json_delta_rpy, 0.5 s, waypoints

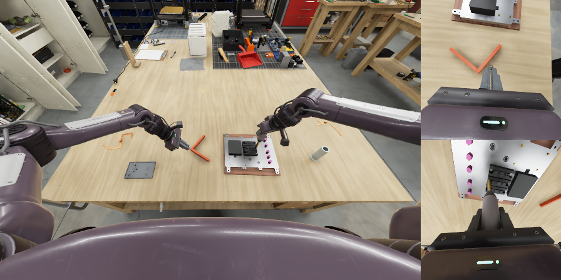R 559 -260 172, 36 10 -93, -26 96 1, 36. L 514 120 106, 0 -56 -83, -100 0 1, 3. Base. Head 0 55. Camera 128 0 725, 57 0 -82, 0 -100 0

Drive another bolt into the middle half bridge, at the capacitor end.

{"right": {"position": {"x": 0.6, "y": -0.5, "z": 13.7}, "rotation": {"roll": -0.1, "pitch": 0.0, "yaw": 0.0}, "grip": 0.00}, "left": {"position": {"x": 0.5, "y": -0.3, "z": -0.5}, "grip": 0.00}, "base": {"forward": 0.0, "left": 0.1, "turn_left": 0.0}}
